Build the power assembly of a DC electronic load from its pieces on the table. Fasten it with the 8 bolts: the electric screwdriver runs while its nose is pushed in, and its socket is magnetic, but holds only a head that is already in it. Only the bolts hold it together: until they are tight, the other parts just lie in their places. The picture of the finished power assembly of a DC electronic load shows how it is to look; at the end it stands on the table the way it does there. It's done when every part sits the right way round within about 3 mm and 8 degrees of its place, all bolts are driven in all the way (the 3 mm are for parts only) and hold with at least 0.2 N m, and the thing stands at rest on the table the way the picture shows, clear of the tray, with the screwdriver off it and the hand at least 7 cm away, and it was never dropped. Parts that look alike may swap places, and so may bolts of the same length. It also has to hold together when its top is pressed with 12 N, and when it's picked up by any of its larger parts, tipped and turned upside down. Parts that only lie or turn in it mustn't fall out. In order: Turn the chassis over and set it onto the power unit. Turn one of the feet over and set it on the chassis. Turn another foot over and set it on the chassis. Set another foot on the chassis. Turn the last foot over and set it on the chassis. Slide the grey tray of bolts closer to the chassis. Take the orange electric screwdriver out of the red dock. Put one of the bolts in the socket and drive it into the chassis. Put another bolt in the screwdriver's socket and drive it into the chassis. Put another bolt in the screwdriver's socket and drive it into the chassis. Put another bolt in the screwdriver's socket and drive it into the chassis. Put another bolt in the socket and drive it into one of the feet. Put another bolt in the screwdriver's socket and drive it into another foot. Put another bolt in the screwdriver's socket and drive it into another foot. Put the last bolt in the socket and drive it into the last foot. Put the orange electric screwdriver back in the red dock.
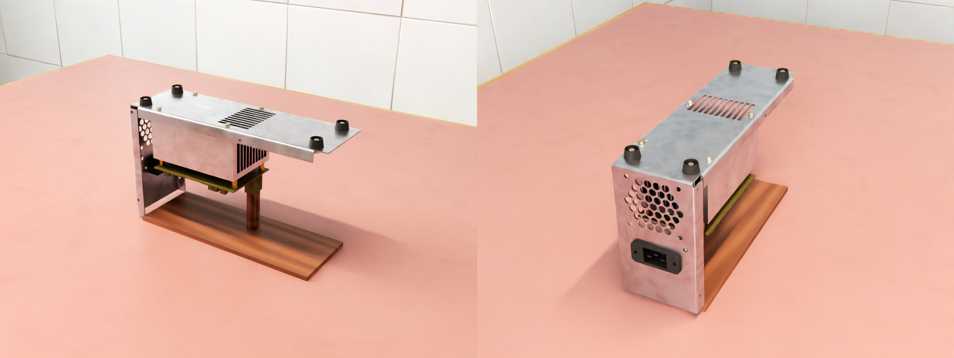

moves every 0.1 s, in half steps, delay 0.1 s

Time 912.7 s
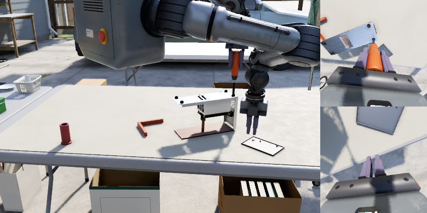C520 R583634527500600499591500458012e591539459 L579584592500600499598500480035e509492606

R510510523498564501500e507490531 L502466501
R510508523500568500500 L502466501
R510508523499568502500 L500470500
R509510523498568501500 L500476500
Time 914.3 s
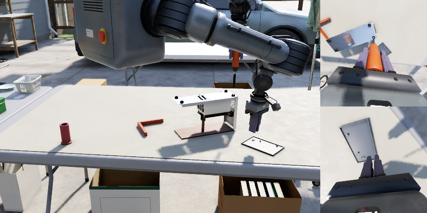C520 R592642548496600506419500441010e589550474 L580575592500600499598500480035e507487605

R512508524502566501500e494510515
R512510524502568501500
R512508524502568501500 L502498501
R510508523502568501500
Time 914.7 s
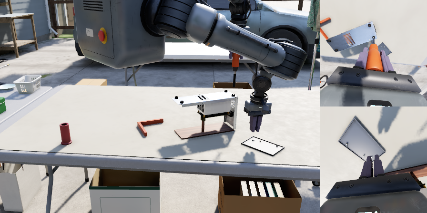C520 R595644553499600509401500489010e587553477 L580575592500600499598500480035e507486605

R512508524502568499500
R515508522502568499500
R513508522502566499500
R513508522502566499500
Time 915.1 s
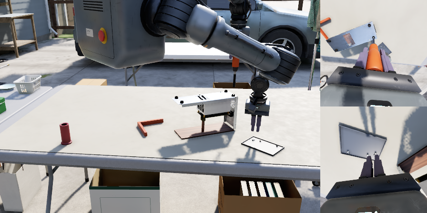C520 R598646558505599510411500546010e584558482 L580575592500600499598500480035e507487605

R510512519502562499500
R509522515502550499500
R507528512501538498500
R504534507500524500500e491510518
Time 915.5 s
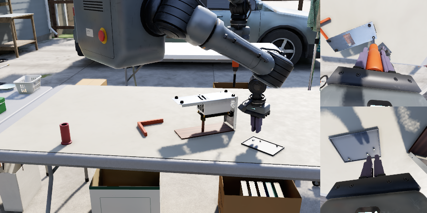C520 R600650562509599508436500577010e581562487 L580575592500600499598500480035e507487605

R503532505500512500500
R503524503
R499516502
hold
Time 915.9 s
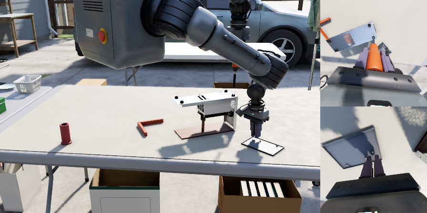C520 R600656563509599507441500580010e580563490 L580575592500600499598500480035e507487605

hold
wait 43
R500502500
R500506500
R502512501
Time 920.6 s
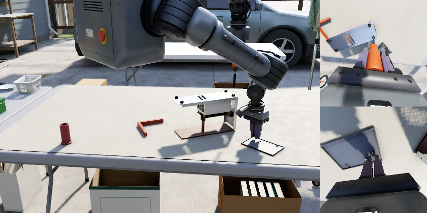C520 R600656563510599507440500580010e580564490 L580575592500600499598500480035e507487605

R501514502
R499512502
R499510502
hold
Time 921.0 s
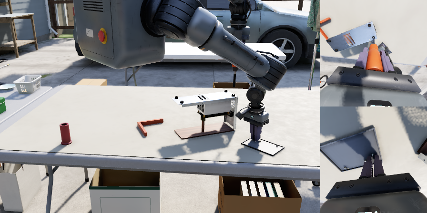C520 R600659563510599507440500580010e579564490 L580575592500600499598500480035e507487605

hold
hold
R500502500500500500490
hold
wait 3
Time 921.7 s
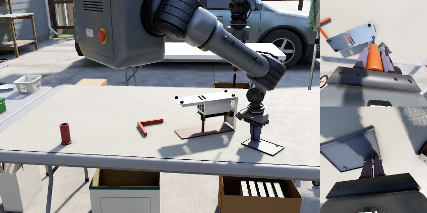C520 R600659563509599507440500580002e579565491 L580575592500600499598500480035e507487605

hold
hold
hold
hold
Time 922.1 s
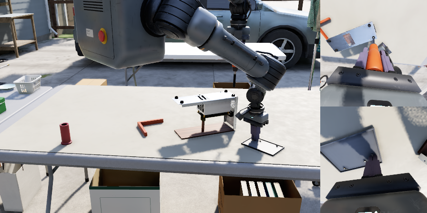C520 R600659563509599507440500580001e579565491 L580575592500600499598500480035e507487605

hold
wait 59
L498498499
L489496501
L477494502500498500500
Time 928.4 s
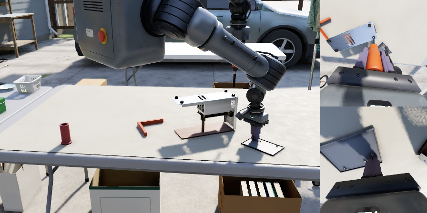C520 R600659563509599507440500580002e579565491 L579575592500600499598500480035e507487605

L459492506500496500500e470478536
L442488508500496500500
L428484506498496499500
L418484506498494501500
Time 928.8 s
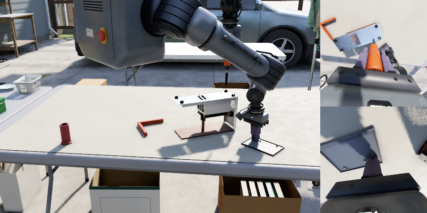C520 R600659563509599507440500580002e579564491 L569573593501600499599499483035e501482613

L413482509499494502500
L413482509499496502500
L422484507500496500500e442482539
L433488503500496500500
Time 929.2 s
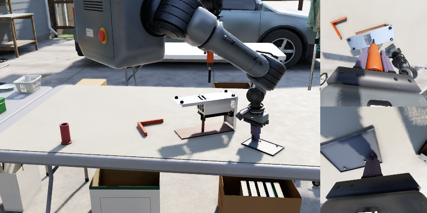C520 R600659563509599507440500580002e579565491 L548569595501600499599499487035e484477628

L451492504499496502500
L468494502
L485496500
L496498501
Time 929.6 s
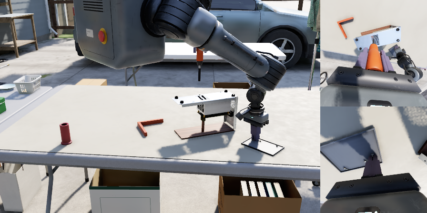C520 R600659563509599507440500580002e579565491 L540568595500600499599500489035e479477631

hold
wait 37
R500500500
R500494500
R500484500
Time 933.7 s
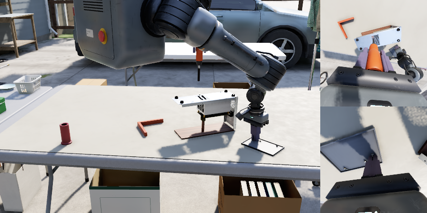C520 R600659563509599507440500580002e579565491 L540568595500600499599500489035e479477631

R502474501500496500500
R501468502499492502500
R503466505497484503500
R503468505495478505500
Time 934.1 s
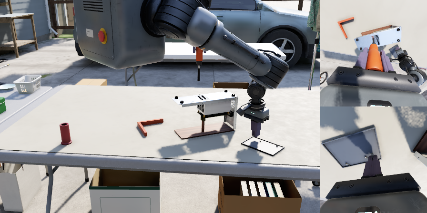C520 R600653563508599507437500577002e580563490 L540568595500600499599500489035e479477631

R502476507494472507500
R504480509494468507500
R504482507492466506500
R504482507490464506500
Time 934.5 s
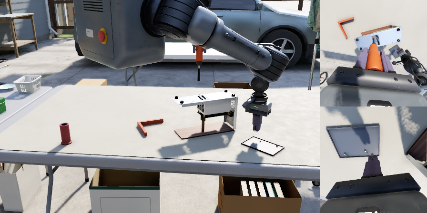C520 R601648565503600504421499561002e582559494 L540568595500600499599500489035e479477631

R504482509490464506500
R504482507491466504500e499466543
R504482507491466504500e501456544
R504480507491466504500
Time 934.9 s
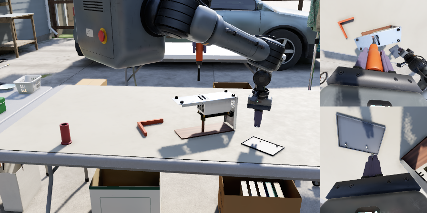C520 R602644566498600497407500537002e581553503 L540568595500600499599500489035e479477631

R504480507489466503500e490468545
R505482505489466501500
R507480506490466499500
R507482506489466501500e483470543
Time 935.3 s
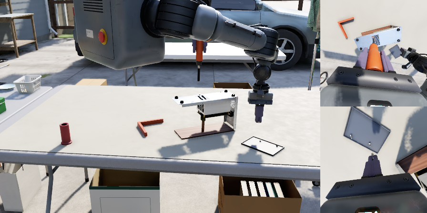C520 R603640568498599489401500512002e580545512 L540568595500600499599500489035e479477631

R509482506490466499500
R508480508490466497500e481466541
R507482506488466499500e479464540
R508480508490464497500e480468536 Le499496498
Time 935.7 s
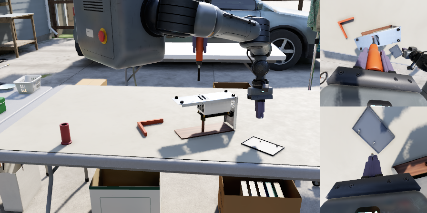C520 R605636569503598481401500485002e576539521 L540568595500600499599500489035e479477631

R507482506490464497500e482472528
R510480509491466496500
R509482506491466496500
R507482506491466496500
